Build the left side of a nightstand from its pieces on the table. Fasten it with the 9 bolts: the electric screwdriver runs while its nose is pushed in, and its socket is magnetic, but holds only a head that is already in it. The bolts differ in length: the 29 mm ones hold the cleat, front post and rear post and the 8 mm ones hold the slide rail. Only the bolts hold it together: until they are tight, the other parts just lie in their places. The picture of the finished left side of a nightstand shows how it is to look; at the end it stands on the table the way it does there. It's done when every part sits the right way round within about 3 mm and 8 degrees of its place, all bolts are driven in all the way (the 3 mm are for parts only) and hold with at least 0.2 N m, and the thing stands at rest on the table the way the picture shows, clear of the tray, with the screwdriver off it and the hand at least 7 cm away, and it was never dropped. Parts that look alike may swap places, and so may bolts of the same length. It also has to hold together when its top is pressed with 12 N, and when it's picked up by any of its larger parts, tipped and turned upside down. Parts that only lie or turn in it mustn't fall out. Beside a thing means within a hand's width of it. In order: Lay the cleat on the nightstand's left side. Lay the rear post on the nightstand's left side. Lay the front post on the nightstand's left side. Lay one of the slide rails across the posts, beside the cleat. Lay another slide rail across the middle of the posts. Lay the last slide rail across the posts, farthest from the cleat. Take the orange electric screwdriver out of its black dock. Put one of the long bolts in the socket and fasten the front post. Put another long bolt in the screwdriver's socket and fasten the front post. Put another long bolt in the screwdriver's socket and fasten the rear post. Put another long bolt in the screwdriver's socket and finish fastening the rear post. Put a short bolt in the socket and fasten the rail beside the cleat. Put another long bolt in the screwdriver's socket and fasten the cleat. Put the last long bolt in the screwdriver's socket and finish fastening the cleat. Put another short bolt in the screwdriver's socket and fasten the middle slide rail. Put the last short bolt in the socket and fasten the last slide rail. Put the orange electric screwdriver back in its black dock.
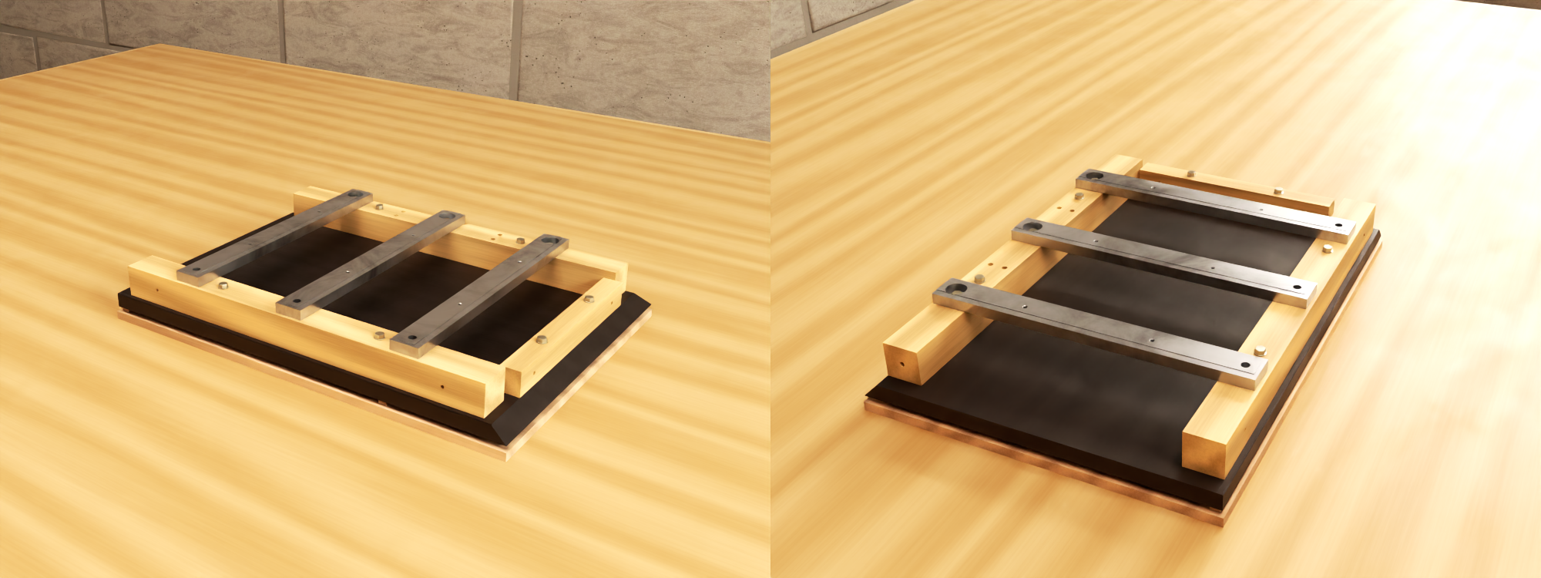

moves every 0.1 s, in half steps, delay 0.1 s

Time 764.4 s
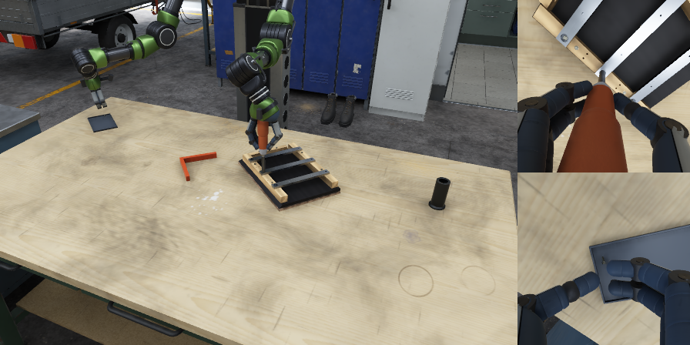C533 R332681669513599508535503406007t500487630i512511631m488511631e397616702 L502658536499600500590500456019t500516644i512480646m488480646e514601625

R504508499 L503530506
R507518501500502500500
R511534500501506501500
R513546501501508501500
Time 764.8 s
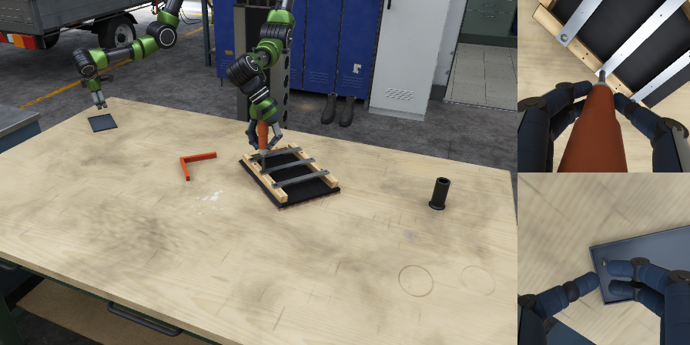C533 R332683669513599508534503406007t500487630i512511631m488511631e397616702 L502658536499600500590500456019t500516644i512480646m488480646e514601625

R514548500
R511544500 L504530504
R508534500
R506522500499502501500
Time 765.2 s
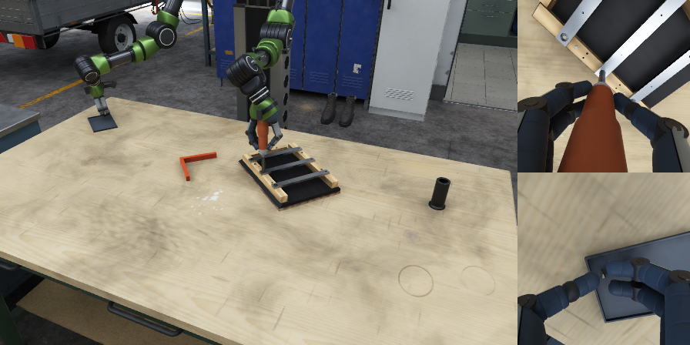C533 R334691669513599508531504405007t500487630i512511631m488511631e396616702 L502658536499600500590500457019t500516644i512479646m488480646e514601625

R504512499
hold
hold
hold
